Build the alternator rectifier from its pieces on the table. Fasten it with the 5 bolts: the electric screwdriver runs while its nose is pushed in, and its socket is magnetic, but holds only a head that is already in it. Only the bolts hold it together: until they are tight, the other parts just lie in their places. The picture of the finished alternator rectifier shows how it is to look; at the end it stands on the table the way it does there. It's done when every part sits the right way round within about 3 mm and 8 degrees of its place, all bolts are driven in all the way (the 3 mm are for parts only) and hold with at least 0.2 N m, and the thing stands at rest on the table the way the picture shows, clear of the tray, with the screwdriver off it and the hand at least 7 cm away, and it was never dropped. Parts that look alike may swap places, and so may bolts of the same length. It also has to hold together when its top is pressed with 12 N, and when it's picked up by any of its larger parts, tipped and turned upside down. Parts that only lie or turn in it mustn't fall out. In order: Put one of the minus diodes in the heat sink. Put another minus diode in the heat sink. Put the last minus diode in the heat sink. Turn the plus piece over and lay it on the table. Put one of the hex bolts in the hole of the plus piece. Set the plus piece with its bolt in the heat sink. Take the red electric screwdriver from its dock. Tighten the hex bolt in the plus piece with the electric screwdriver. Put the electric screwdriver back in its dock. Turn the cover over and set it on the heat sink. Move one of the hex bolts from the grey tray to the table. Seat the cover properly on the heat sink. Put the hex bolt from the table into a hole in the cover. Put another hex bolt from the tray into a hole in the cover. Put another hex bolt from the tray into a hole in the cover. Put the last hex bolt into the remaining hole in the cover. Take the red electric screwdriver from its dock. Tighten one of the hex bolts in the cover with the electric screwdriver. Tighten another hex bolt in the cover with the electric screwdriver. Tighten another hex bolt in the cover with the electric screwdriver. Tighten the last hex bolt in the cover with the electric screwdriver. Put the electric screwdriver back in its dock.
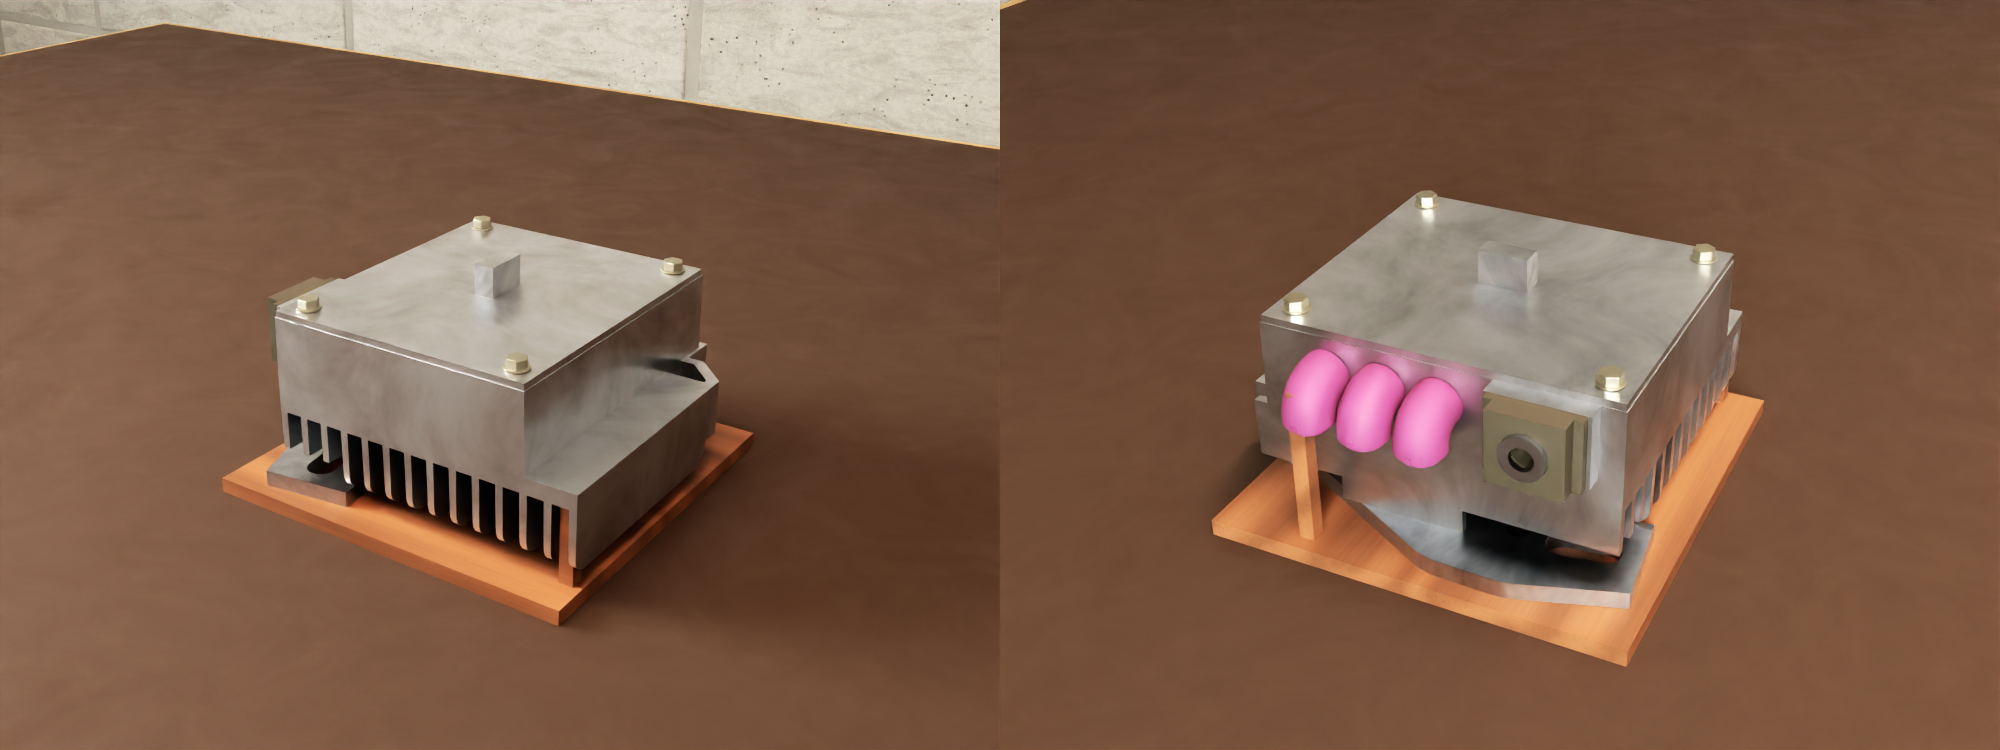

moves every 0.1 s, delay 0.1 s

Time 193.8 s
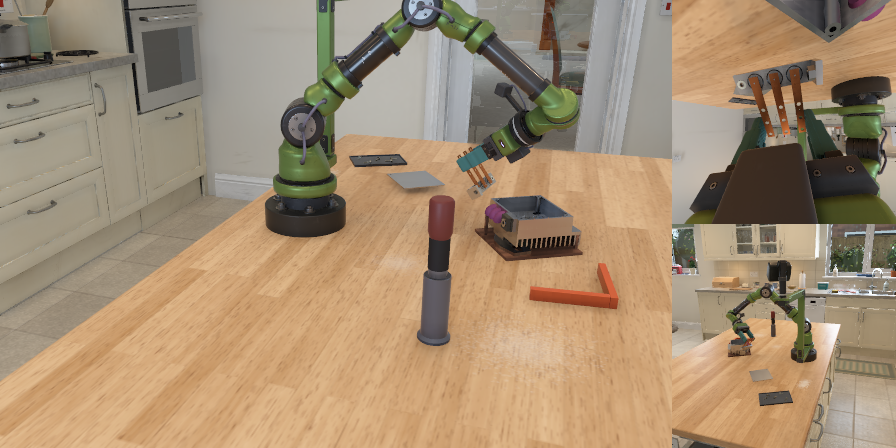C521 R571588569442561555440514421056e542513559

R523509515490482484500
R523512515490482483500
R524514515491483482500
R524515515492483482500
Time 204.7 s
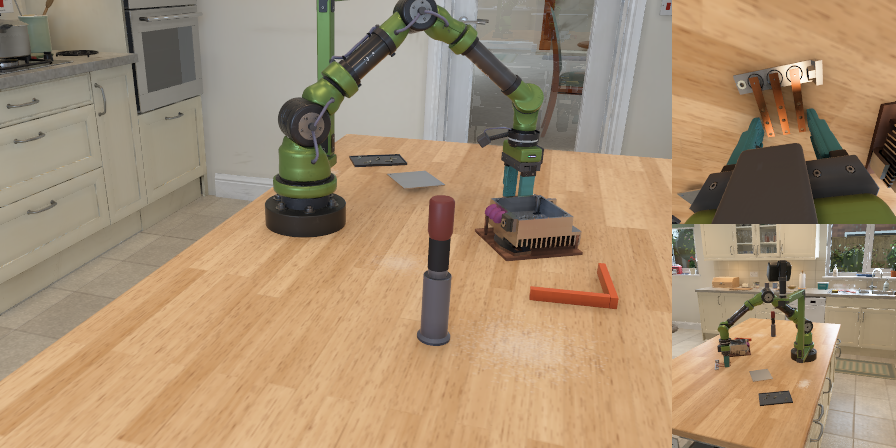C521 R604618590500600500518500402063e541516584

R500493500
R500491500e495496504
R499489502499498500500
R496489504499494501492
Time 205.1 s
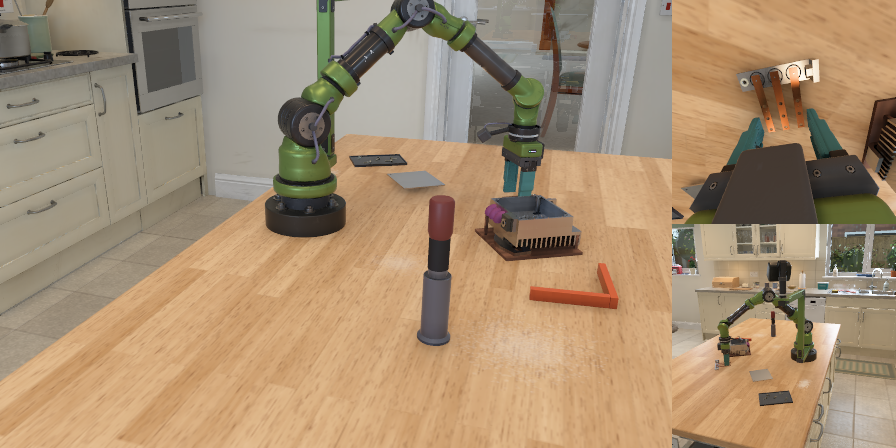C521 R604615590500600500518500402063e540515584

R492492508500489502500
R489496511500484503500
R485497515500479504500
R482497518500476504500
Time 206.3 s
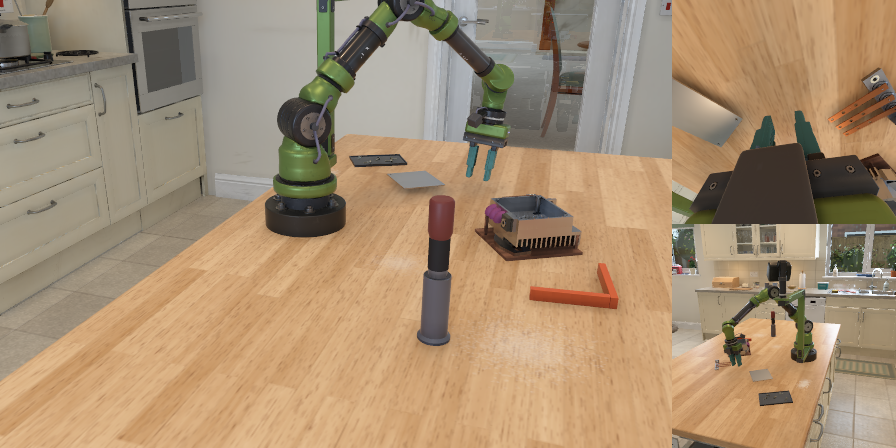C521 R584610611486599493592510461024e534510587

R482499520502472504492
R482499520502472504500
R481499520502473504496
R481499520502474504500
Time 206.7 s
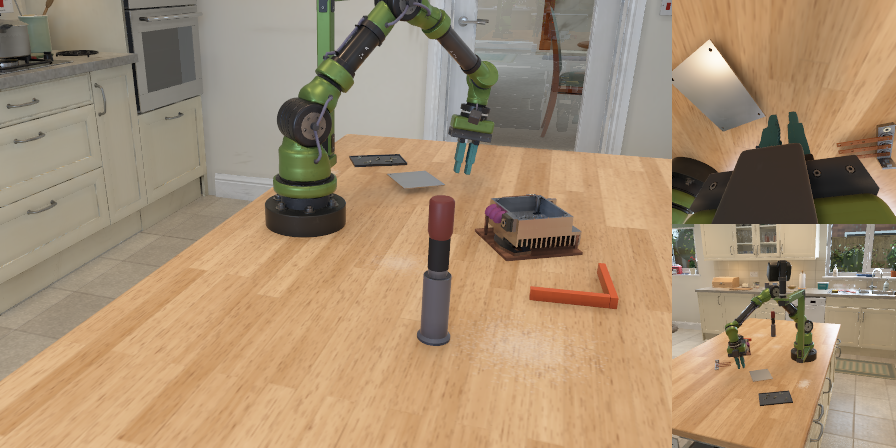C521 R578610619484598490599516497015e533510589

R481499519502473504500
R481498520503473504500
R481498520503473504500
R482498520503474503500
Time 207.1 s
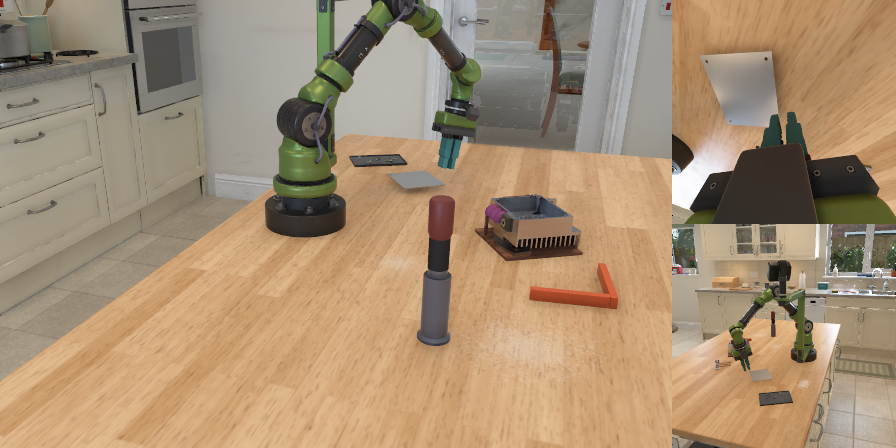C521 R568609628483598487588521542011e531510591

R483499520503474503500
R484499520503474503500
R483499520503474503500e496502509
R482499520503474503500
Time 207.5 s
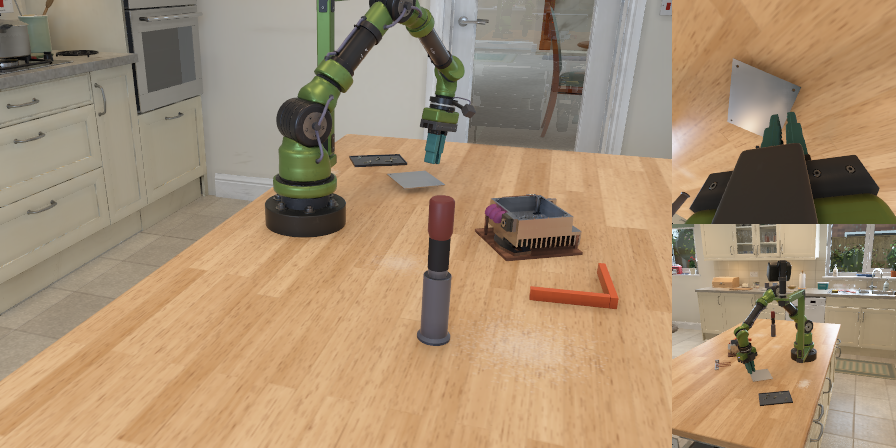C521 R561608637484598485564522574011e530511593

R482499520504474503500
R482499519504474503500e501503503
R482499520504474503500
R483499520504475503500
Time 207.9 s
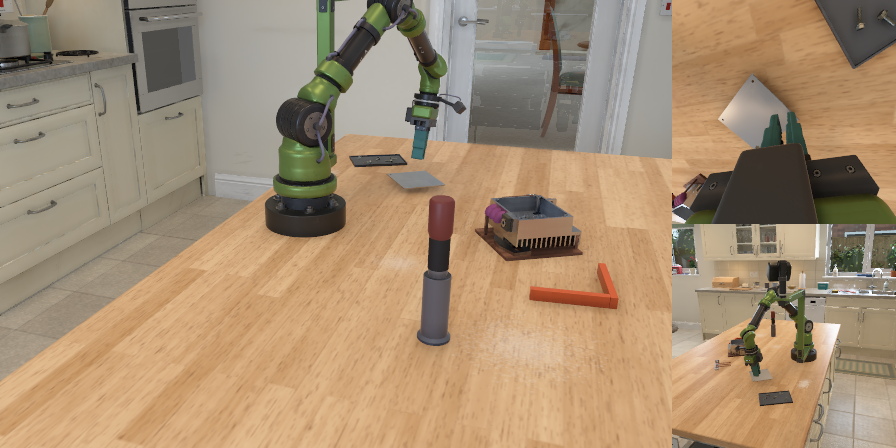C521 R553608646486598484529519594011e529511596

R482498521504475502500e503506505
R482498522504475502500e506507503
R483498521504475502500
R483499521504475502500e504508506
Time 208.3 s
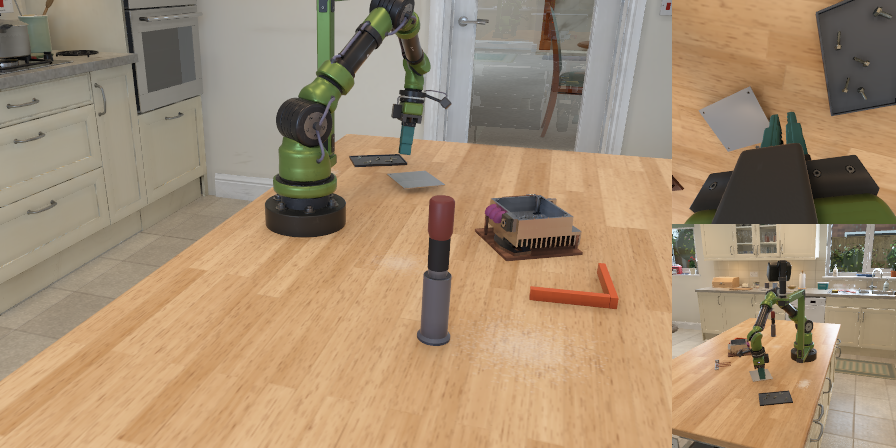C521 R546607655489598485492514599011e531514598

R481499523504474502500e506510506
R481500524505474501500e507512507
R481499524505473501500
R482498523505473501500e504512509
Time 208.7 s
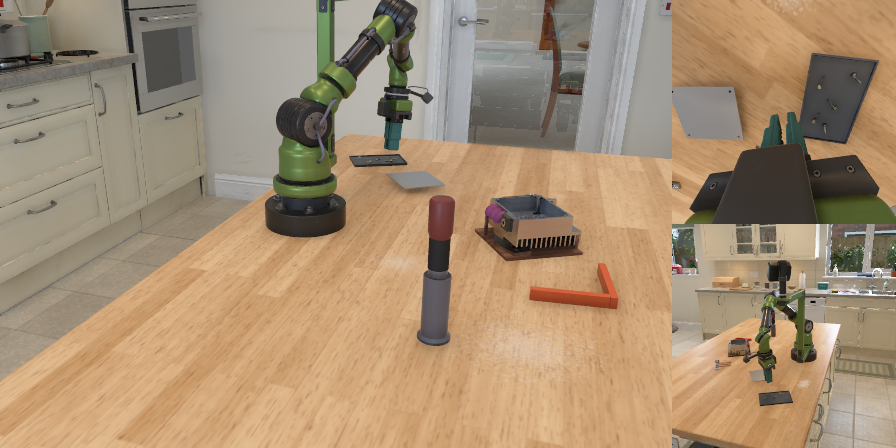C521 R538607665492599488454507588011e533518601

R481498523505474501500e508515508
R483501521505476501500e508516508
R485504518504481500500
R489509513503486500500e504513508
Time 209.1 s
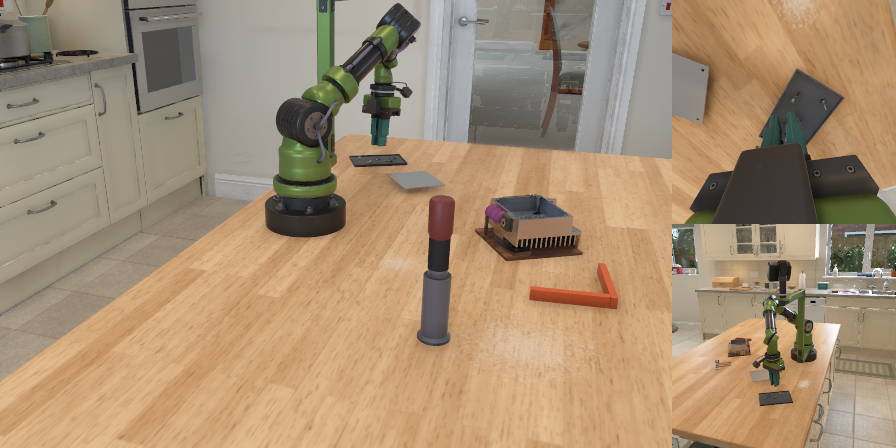C521 R530607674495600492424501565011e535524605

R494513508502492500500e508515504
R498514503501496500500
R499511501
R500508500
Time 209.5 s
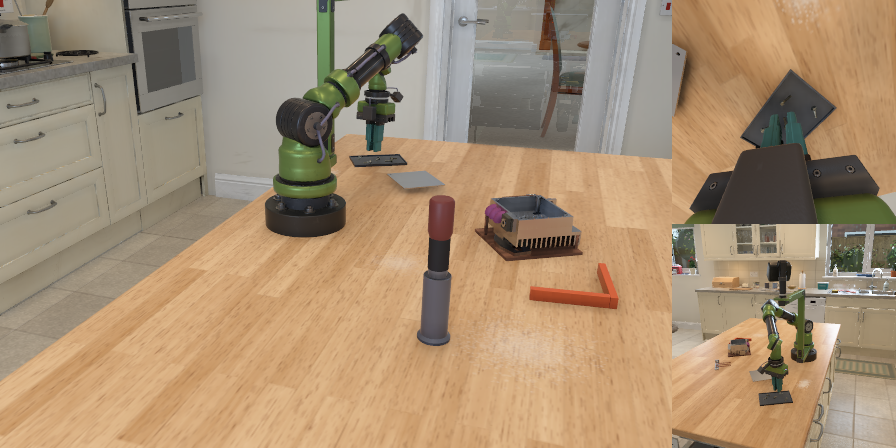C521 R528612677496600494417500556011e537529608

hold
hold
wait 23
R501501501
R503501504
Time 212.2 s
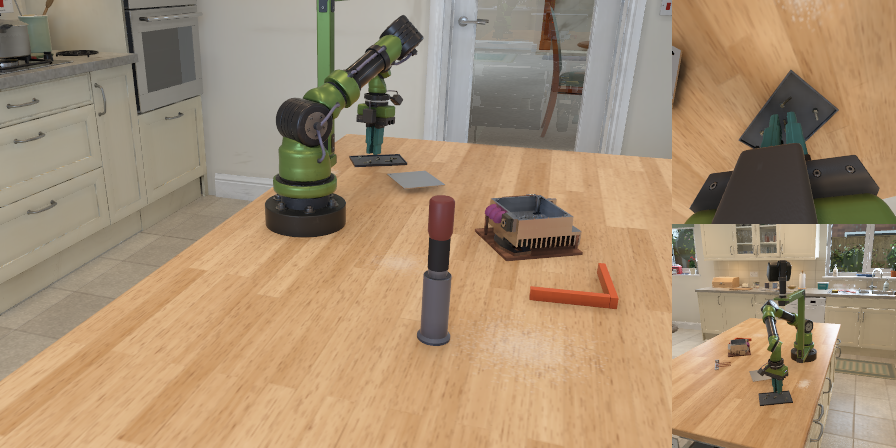C521 R528613677496600494417500556011e537530608

R506503509500499500500e502510506
R509505514500498500500e503518509
R510507515500498500500e504521510
R509509512
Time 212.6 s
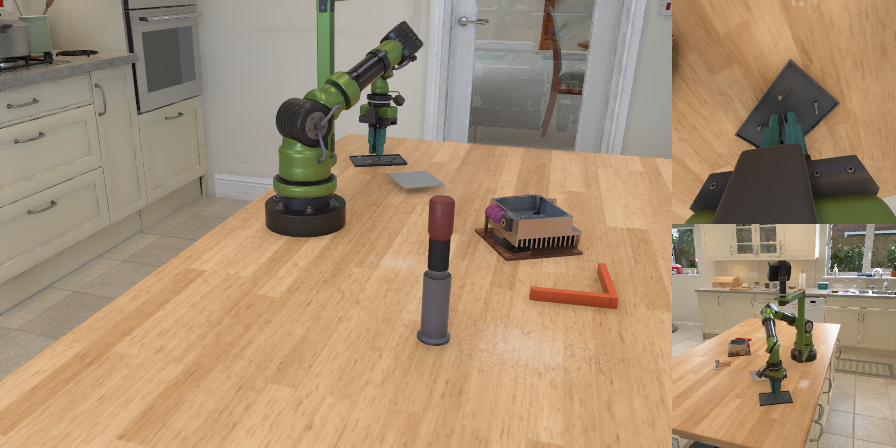C521 R530614681496600494416500555011e538534611

R505509508500499500500e503515505
R502508503
R501506501
R501504501
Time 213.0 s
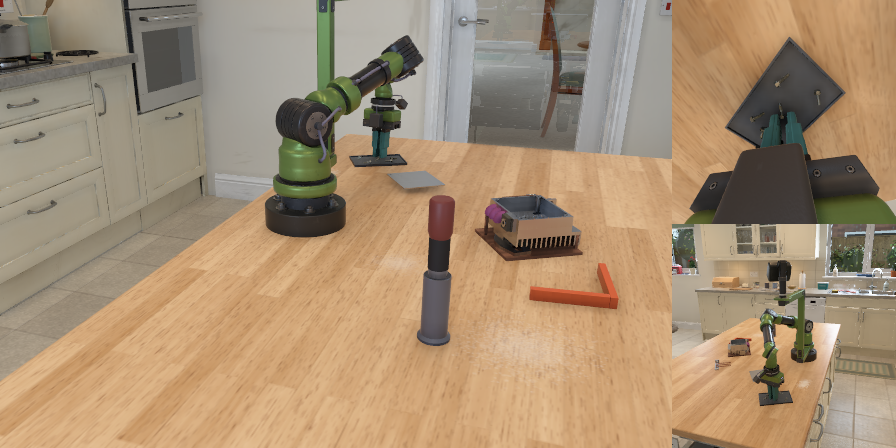C521 R533618685496600494416500554011e539541613

hold
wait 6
R500500500500500500489
hold
hold
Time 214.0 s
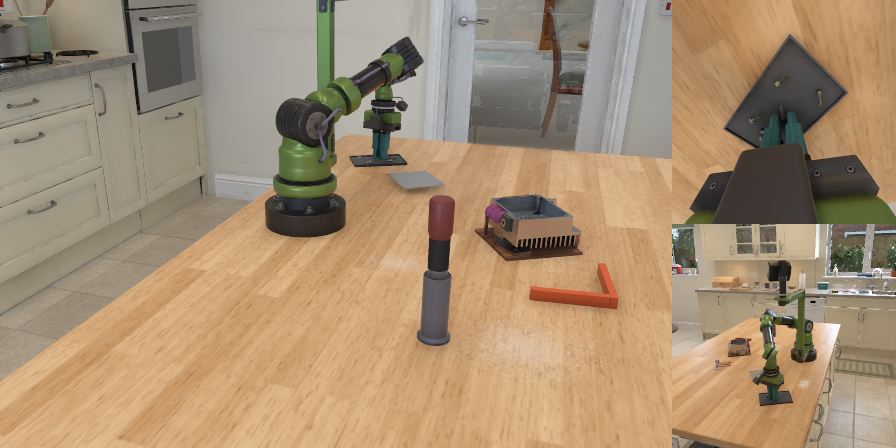C521 R533619685496600494416500554011e539541614

hold
hold
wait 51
R500497499
R500493498
